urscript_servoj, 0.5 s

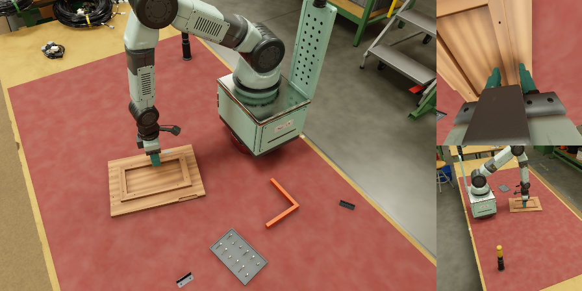R joints 7 50 1 122 -8 8 17, 383 -75 805, 0 -1 -100, -27 -96 1, 41. Camera 552 655 1690, -33 -57 -76, -86 51 -1
servoj([0.1240, 0.8801, 0.0141, 2.1250, -0.1385, 0.1430, 0.2982])
rq_move(143)

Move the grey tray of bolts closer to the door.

servoj([0.1161, 0.7785, 0.0168, 2.2133, -0.1315, 0.1578, 0.3019])
rq_move(130)
